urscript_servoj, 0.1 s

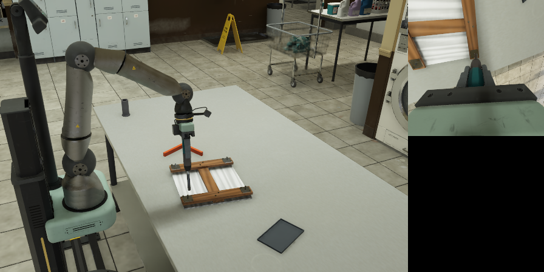R joints 4 3 -2 119 -18 60 12, 413 -100 200, -4 -27 -96, -14 -95 27, 27. Torso joints 405. Base. Camera -22 -1293 919, 35 82 -45, 92 -39 0
servoj([0.0734, 0.0529, -0.0319, 2.0715, -0.3168, 1.0508, 0.2027])
rq_move(192)
set_torso([0.405])
set_base([0.000, 0.000, 0.0000])

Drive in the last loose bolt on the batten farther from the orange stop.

servoj([0.1434, 0.0224, -0.0807, 2.0739, -0.1510, 1.0387, -0.0023])
rq_move(216)
